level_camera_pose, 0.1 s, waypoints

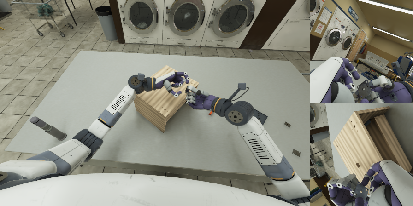R 135 412 376, -85 -22 49, 4 89 46, 13, tips 17 27 107, 18 67 107, 6 44 67, -10 42 59, -21 41 54. L 136 414 376, 82 24 -52, -57 38 -73, 26, tips 16 -18 107, 16 -76 108, 6 -43 74, -10 -40 66, -21 -39 60. Base. Camera 712, 0 81 58, 100 0 0
R534603344415478549504589546013t500500500i500500500m500500500r500500500l500500500 L534604344582524448443538427026t500500500i500500500m500500500r500500500l500500500 B500500500

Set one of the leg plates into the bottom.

R534603344415479549504589545000t500503499i500497499m500501499 L536604343583524449444539427027i501500500r500500499l500500499 B500501500
